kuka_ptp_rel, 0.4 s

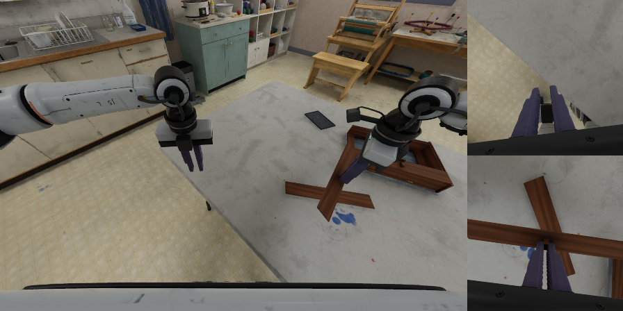R joints 99 71 -101 114 -89 86 -8, 400 -340 148, 0 0 -100, 78 -63 0, 7. L joints 90 33 -91 104 -90 89 -105, 440 120 148, 0 1 -100, 9 -100 -1, 19. Torso joints 346. Base. Head 0 50. Camera 147 0 551, 64 0 -77, 0 -100 0

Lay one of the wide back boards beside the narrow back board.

R: PTP_REL {A1 -0.08, A2 0.58, A3 0.06, A4 -0.53, A5 -0.77, A6 0.02, A7 -3.06}
R: GRIP(0.0)
